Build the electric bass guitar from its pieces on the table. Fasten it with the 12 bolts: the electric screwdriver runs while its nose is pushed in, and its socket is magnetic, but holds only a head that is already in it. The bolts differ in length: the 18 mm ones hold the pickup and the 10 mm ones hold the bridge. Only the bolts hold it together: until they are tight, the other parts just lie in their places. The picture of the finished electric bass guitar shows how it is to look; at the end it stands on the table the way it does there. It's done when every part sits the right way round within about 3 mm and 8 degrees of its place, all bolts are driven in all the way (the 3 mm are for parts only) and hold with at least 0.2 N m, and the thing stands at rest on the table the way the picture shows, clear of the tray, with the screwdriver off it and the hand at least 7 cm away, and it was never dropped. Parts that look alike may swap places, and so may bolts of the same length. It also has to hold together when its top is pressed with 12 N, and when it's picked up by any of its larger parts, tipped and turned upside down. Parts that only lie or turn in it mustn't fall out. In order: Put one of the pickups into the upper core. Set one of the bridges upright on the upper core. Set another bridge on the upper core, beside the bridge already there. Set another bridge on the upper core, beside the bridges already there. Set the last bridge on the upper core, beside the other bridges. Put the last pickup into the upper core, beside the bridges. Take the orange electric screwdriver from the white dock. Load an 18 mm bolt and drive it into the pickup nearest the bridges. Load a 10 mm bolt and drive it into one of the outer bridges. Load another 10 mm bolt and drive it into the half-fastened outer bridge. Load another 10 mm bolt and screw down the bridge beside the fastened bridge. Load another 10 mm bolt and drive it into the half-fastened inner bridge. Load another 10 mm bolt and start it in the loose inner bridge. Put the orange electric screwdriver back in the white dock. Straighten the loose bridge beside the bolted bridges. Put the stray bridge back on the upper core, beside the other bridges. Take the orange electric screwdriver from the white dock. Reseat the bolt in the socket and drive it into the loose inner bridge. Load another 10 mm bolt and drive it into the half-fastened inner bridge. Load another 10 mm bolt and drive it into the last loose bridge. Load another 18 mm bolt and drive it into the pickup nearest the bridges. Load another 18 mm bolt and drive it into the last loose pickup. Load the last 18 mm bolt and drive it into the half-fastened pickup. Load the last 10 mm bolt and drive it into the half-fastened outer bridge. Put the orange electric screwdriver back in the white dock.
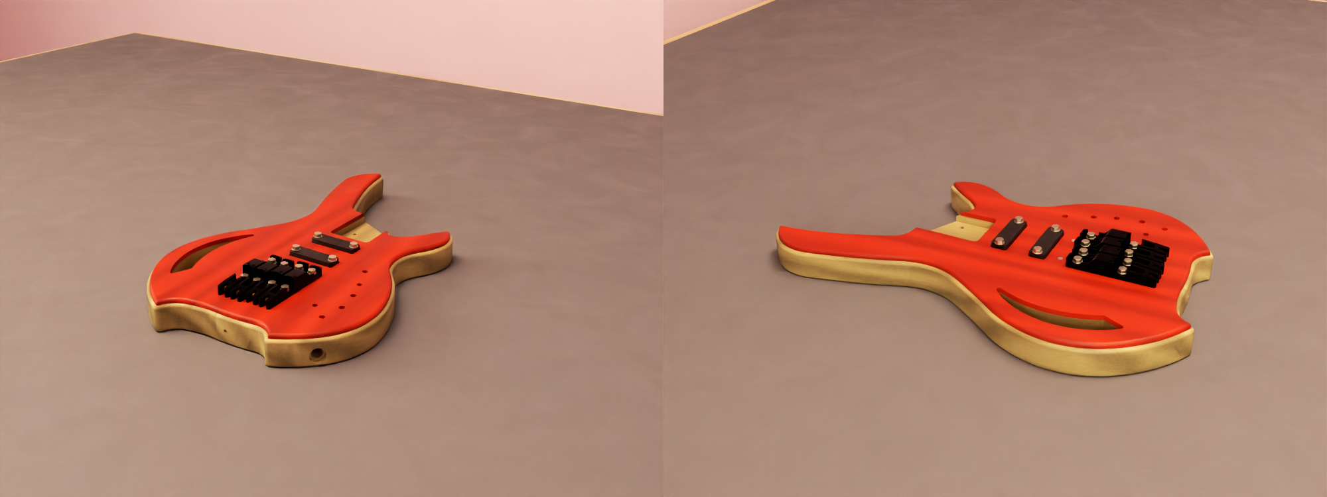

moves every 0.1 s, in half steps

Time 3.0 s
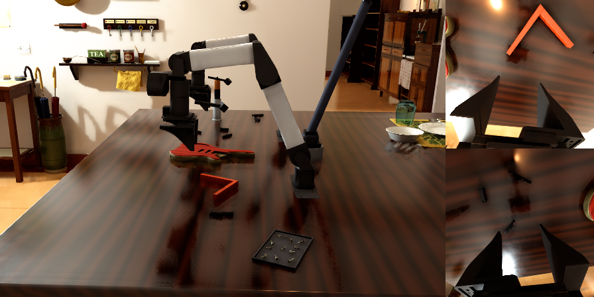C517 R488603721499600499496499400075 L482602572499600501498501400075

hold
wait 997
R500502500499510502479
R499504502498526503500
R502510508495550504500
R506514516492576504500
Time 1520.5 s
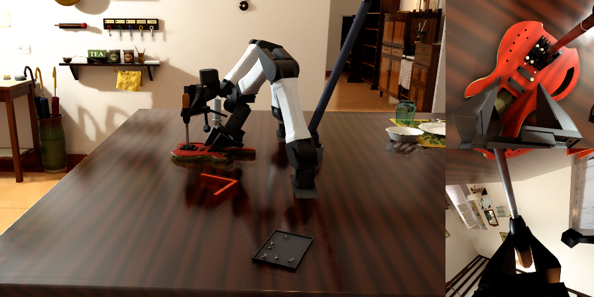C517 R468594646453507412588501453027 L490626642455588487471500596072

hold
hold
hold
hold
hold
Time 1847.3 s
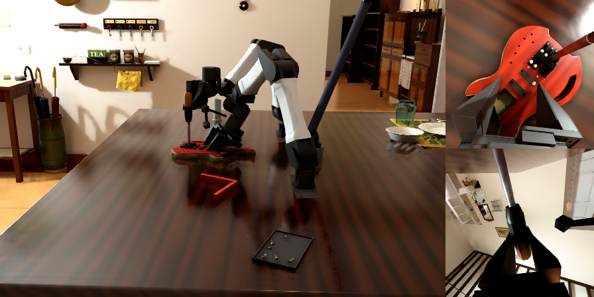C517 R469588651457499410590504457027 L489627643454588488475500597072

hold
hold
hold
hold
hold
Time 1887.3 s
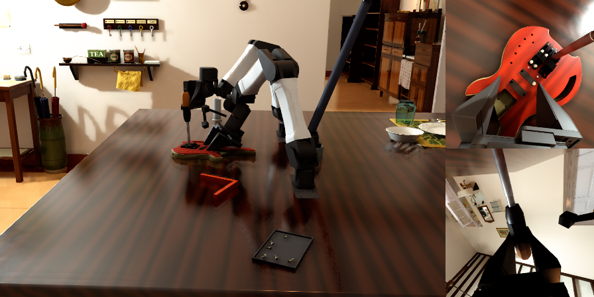C517 R467589653458498409591497458027 L489626643454588488476501597072

hold
hold
hold
hold
hold
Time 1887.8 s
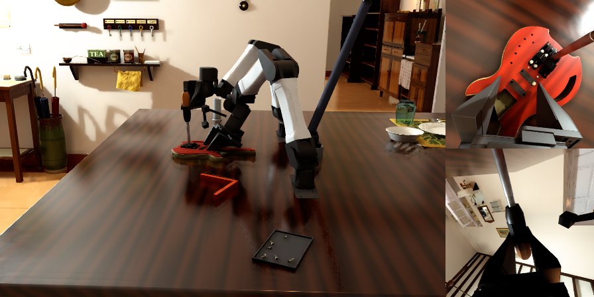C517 R467589652458498409591497458027 L489626643454588488476501597072

hold
hold
hold
hold
hold
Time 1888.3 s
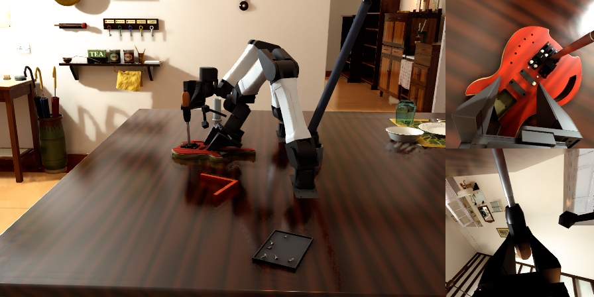C517 R467589653458498409591497458027 L489626643454588488476501597072

hold
hold
hold
hold
hold
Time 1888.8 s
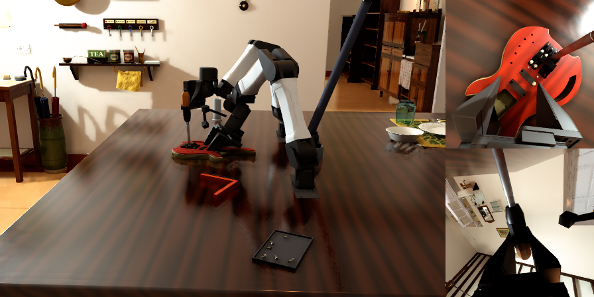C517 R467589653458498409591497458027 L489626643454588488476501597072

hold
hold
hold
hold
hold
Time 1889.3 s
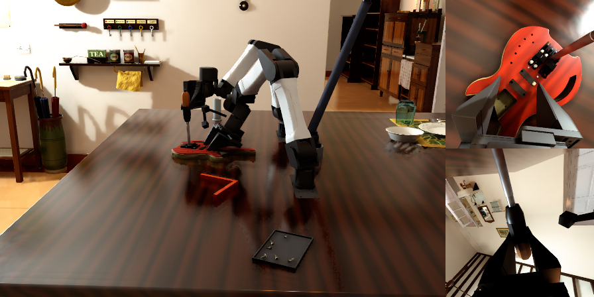C517 R467589653458498409591497458027 L489626643454588488476501597072

hold
hold
hold
hold
hold
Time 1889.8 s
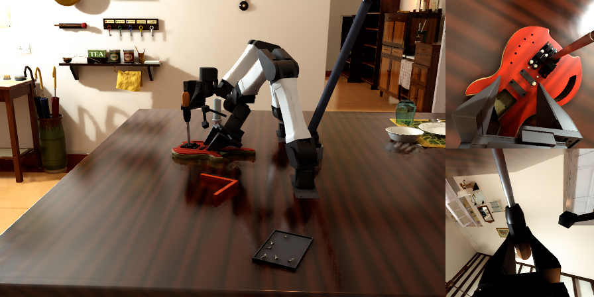C517 R467589652458498409591497458027 L489626643454588488476501597072

hold
hold
hold
hold
hold
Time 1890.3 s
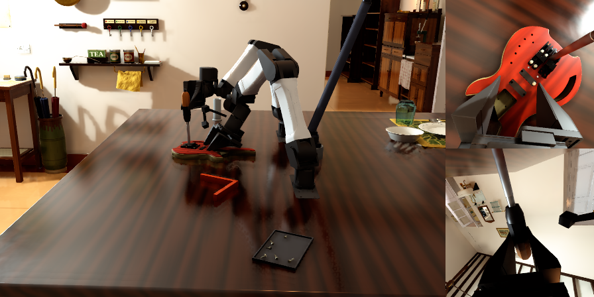C517 R467589653458498409591497458027 L489626643454588488476501597072

hold
hold
hold
L543552481
L543550481499494470500
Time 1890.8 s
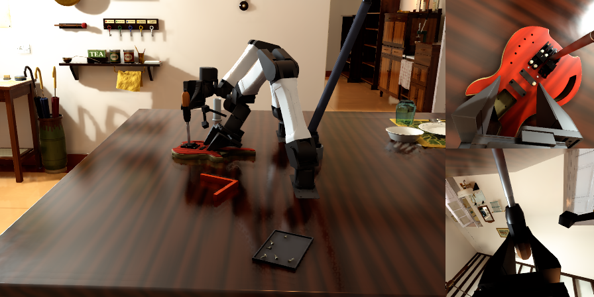C517 R467589653458498409591497458027 L489626643454588488475501597072

L539544483501494471500
L533538484500494476500
L526530487502494480500
L522524486503494482500
L519518486502494487500
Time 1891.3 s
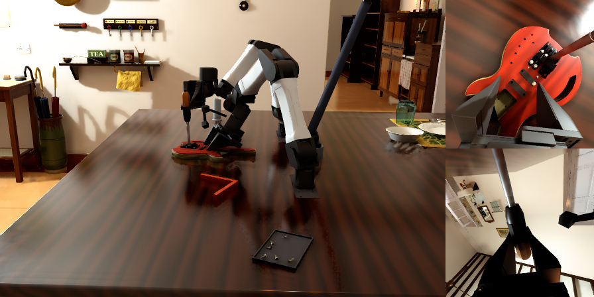C517 R467589652458498409591497458027 L489626644453588489475499597072

L514508487501494488500
L511500488501494491500
L508492488502494494494
L509484484
L512474476
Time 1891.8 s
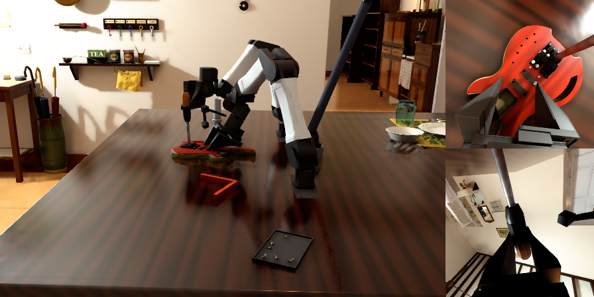C517 R467589652458498409591497458027 L489624643454588489474498596066

L513462470499496497500
L512456465
L512460458504490488500
L510472451512478472500
L499488448525464454500
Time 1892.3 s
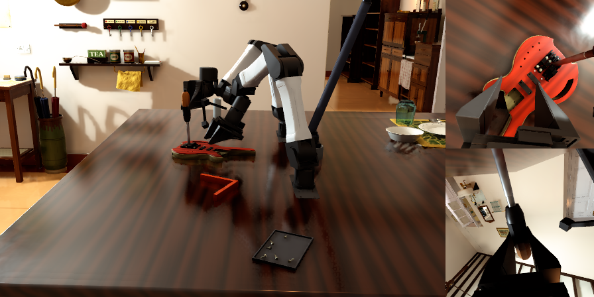C517 R467589652458498409591497458027 L489617638457590490470496595066

L486502449539448440500
L476508454551438430500
L471508461560432425500
L474506475566432422500
L480502491573432419500
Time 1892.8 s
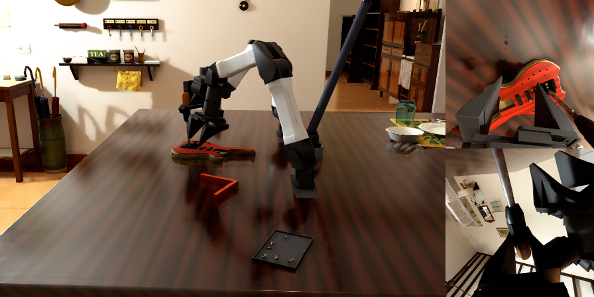C517 R467589653458498409591497458027 L478615628487599508436486575066

L488502514579436418500
L495500535581440418500
L500498553582446420500
R501498498 L498498567578454425500
L499502568568464437500
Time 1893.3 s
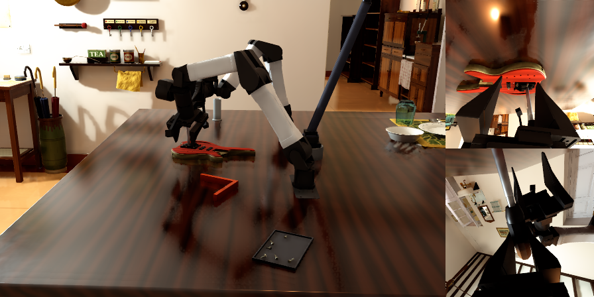C517 R467589652458498409591497458027 L470616630516585551409492541066

L499510558549474454500
L503514548533484470500
L504518544520490482500
L502516540
L502516536
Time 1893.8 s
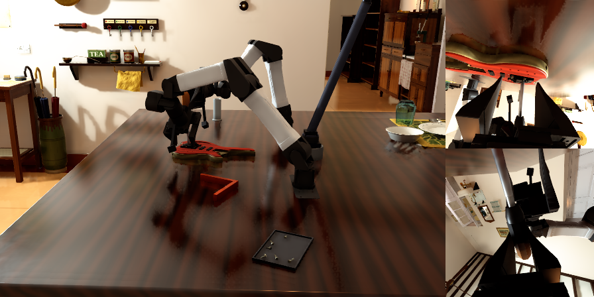C517 R467589652458498409591497458027 L471619638525569568405503531066

L505510528
L505508521
L505504513
hold
hold
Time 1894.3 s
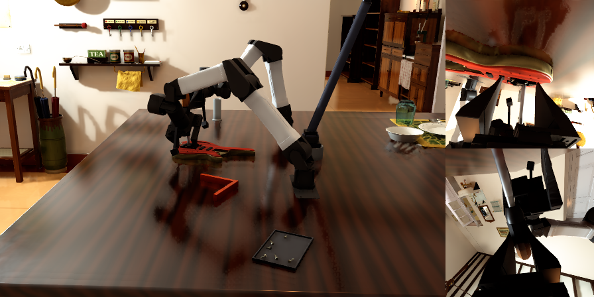C517 R467589653458498409591497458027 L472622641525568569405505530066

hold
hold
hold
hold
hold
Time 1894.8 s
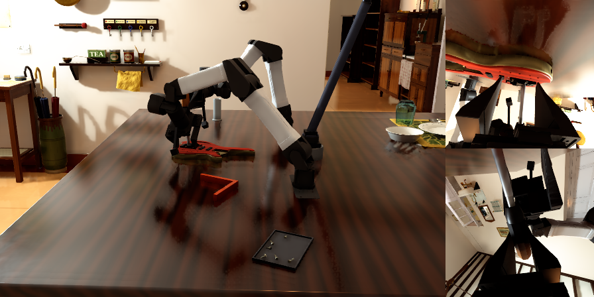C517 R467589653458498409591497458027 L472622641525568569405504530066

hold
hold
hold
hold
hold
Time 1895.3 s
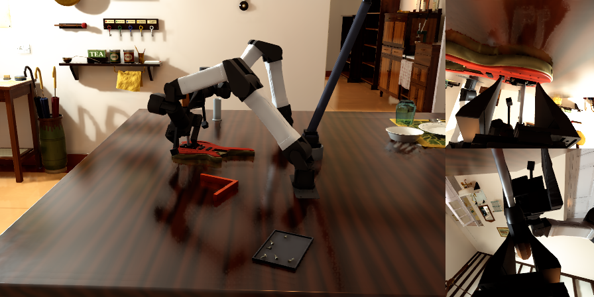C517 R467589653458498409591498458027 L472621641525568569405504530066

hold
hold
hold
hold
hold
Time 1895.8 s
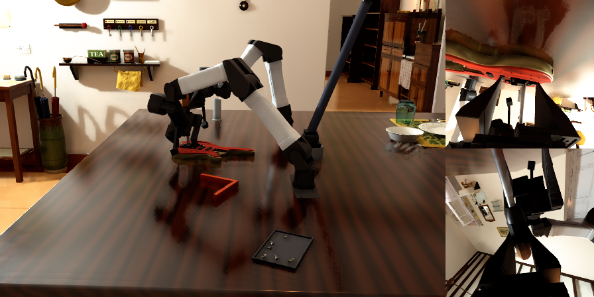C517 R467589653457498410590498457027 L472621641525568569405504530066

hold
hold
hold
hold
hold
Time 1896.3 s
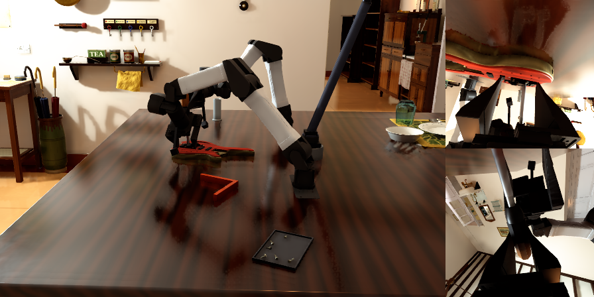C517 R467589653457498410590498457027 L472621641525568569405504530066

hold
hold
hold
hold
hold
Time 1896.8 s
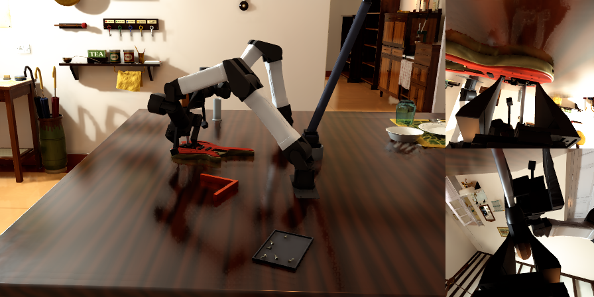C517 R467589653457498410590498457027 L472621641525568569405504530066

hold
hold
hold
hold
hold
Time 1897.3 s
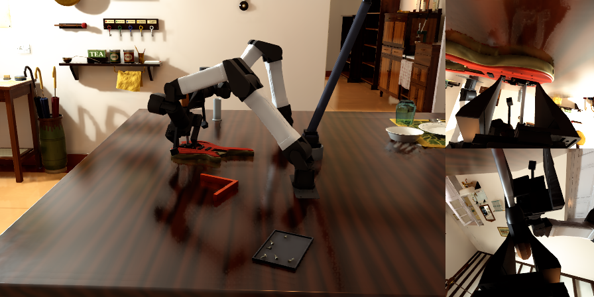C517 R467589653457498410590498457027 L472621641525568569405504530066

hold
hold
hold
hold
hold
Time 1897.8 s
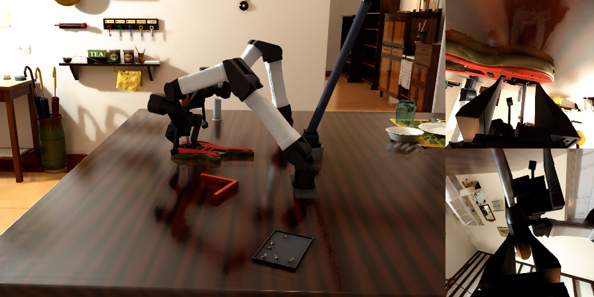C517 R467589653457498410590498457027 L472621641525568569405504530066

hold
hold
hold
hold
hold
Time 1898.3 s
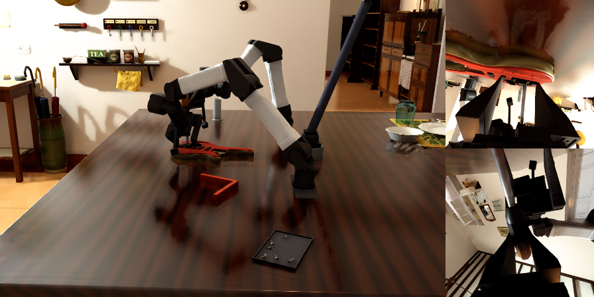C517 R466589653457498410590498457027 L472621641525568569405504530066

hold
hold
hold
hold
hold
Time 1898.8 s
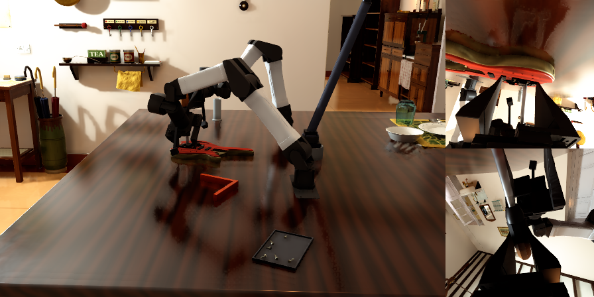C517 R466589653456498410590498457027 L472621641525568569405504530066

hold
hold
hold
hold
hold
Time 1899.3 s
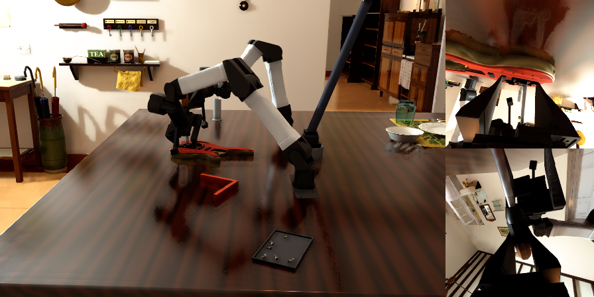C517 R466589653456498410590498456027 L472621641525568569405504530066

hold
hold
hold
hold
hold
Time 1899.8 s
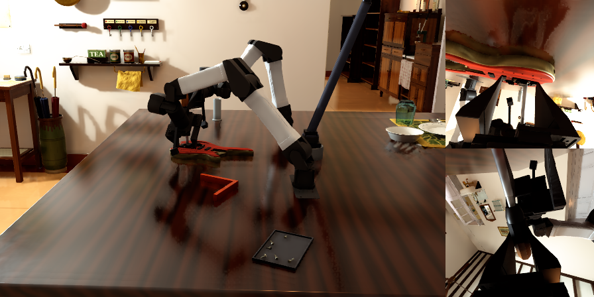C517 R466589653456498410590498456027 L472621641525568569405504530066

hold
hold
hold
hold
hold
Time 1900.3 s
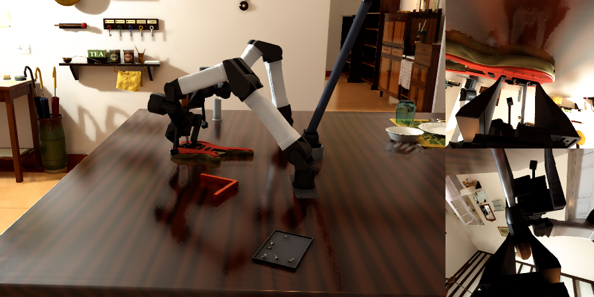C517 R466589653456498410590498456027 L472621641525568569405504530066

hold
hold
hold
hold
hold
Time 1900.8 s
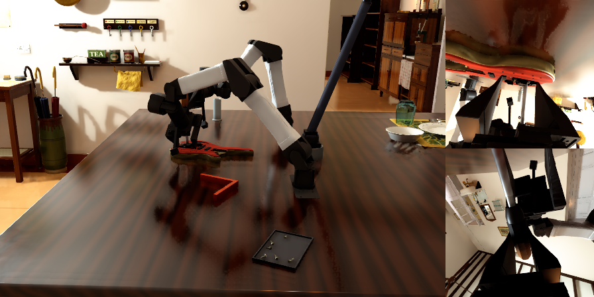C517 R466589653456498410590498456027 L472621641525568569405504530066

hold
hold
hold
hold
hold
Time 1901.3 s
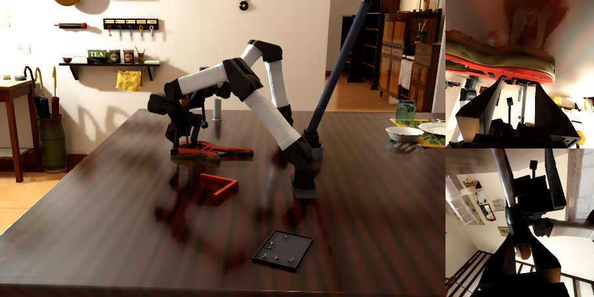C517 R466589653456498410590498456027 L472621641525568569405504530066

hold
hold
hold
hold
hold
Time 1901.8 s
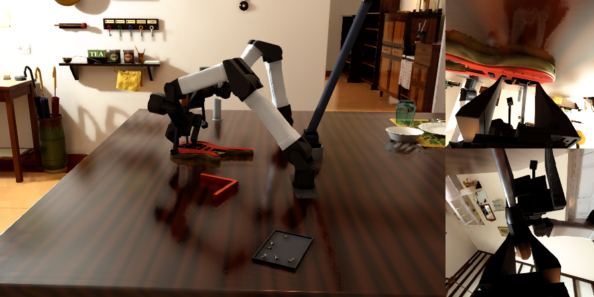C517 R466589653456498410590498456027 L472621641525568569405504530066

hold
hold
hold
hold
hold
